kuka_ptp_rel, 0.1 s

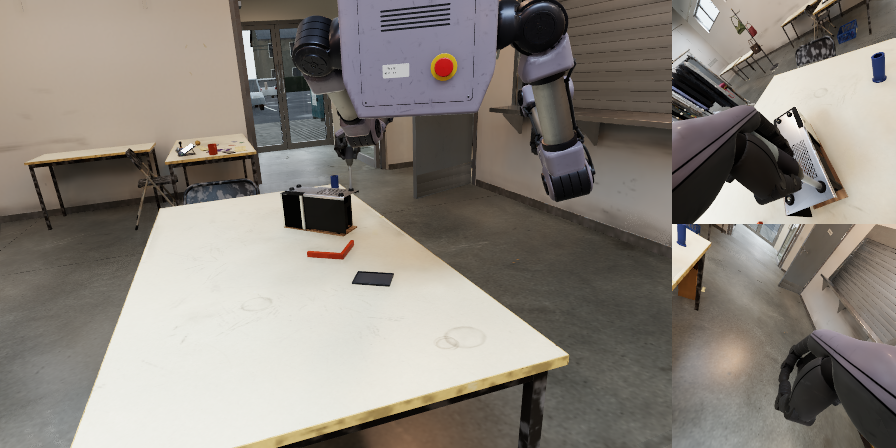R joints 7 17 123 15 -92 9, 482 -330 310, 1 0 -100, 100 0 1, 0, tips 16 41 108, 21 51 108, 5 44 69, -11 41 61, -27 38 55. L joints 45 -7 54 -43 -94 79, 645 311 297, -1 2 -100, -19 -98 -2, 25, tips 16 -19 124, 21 -58 125, 5 -60 126, -12 -44 59, -28 -40 51. Torso joints 589. Base. Camera -947 -61 591, 91 25 -33, 24 -97 -7

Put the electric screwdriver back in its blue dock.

L: GRIP(10.1)
